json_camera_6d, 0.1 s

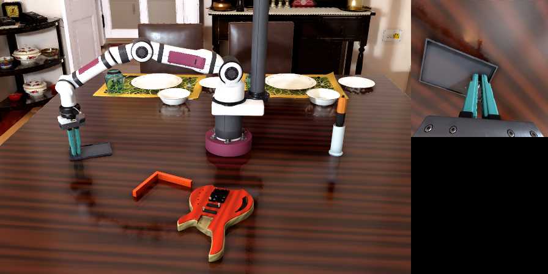R -461 50 1536, 1 91 42, -82 25 -51, 6. Camera 1467, -1 -91 -42
{"arm": {"position": [-0.461, 0.050, 1.536], "rotation": [0.569, 0.344, -0.747, -0.822, 0.247, -0.513], "gripper": 0.006}}

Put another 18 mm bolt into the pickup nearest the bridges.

{"arm": {"position": [-0.461, 0.049, 1.536], "rotation": [0.570, 0.344, -0.747, -0.822, 0.246, -0.514], "gripper": 0.004}}
